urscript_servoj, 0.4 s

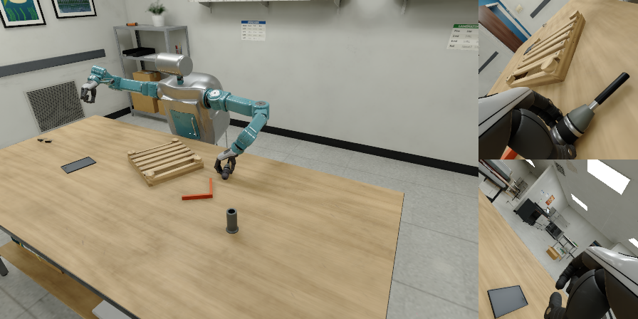R joints 121 82 -71 118 85 -57 23, 573 -320 263, 40 14 -90, 85 31 43, 1, tips 18 35 106, 19 58 107, 6 44 74. L joints 85 88 -70 80 127 -77 -80, 479 505 18, 0 0 -100, -41 91 0, 30, tips 15 -24 124, 24 -69 125, 7 -69 125. Torso joints 108. Base. Camera 1487 1179 761, -75 -45 -49, -50 87 -2
servoj([2.1184, 1.4271, -1.2382, 2.0648, 1.4871, -1.0000, 0.3932]) # right
rq_move(253) # right
set_thumb([0.018, 0.035, 0.106]) # right
set_index([0.019, 0.058, 0.107]) # right
set_middle([0.006, 0.044, 0.074]) # right
servoj([1.4896, 1.5308, -1.2276, 1.3958, 2.2114, -1.3375, -1.3948]) # left
rq_move(176) # left
set_thumb([0.015, -0.024, 0.124]) # left
set_index([0.024, -0.069, 0.125]) # left
set_middle([0.007, -0.069, 0.125]) # left
set_torso([0.108])
set_base([0.000, 0.000, 0.0000])

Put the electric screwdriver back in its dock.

servoj([2.1182, 1.4283, -1.2381, 2.0652, 1.4878, -0.9994, 0.3926]) # right
servoj([1.4967, 1.5300, -1.2191, 1.3975, 2.2062, -1.3478, -1.3829]) # left
rq_move(224) # left
set_thumb([0.019, -0.062, 0.109]) # left
set_index([0.022, -0.050, 0.120]) # left
set_middle([0.006, -0.050, 0.117]) # left
